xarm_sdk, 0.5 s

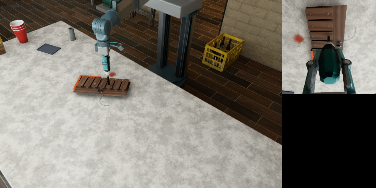R 849 258 182, 1 1 -100, 80 60 2, 33. Base. Camera 1465 1122 936, -52 -51 -68, -70 72 0
arm.set_servo_cartesian([849.0, 257.7, 181.8, 179.1, -0.2, 126.8])
arm.set_gripper_position(295)
base.move(0.0, 0.0, 0.0)

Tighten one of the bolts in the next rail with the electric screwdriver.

arm.set_servo_cartesian([848.6, 257.6, 184.0, 179.1, -0.2, 126.8])
arm.set_gripper_position(133)
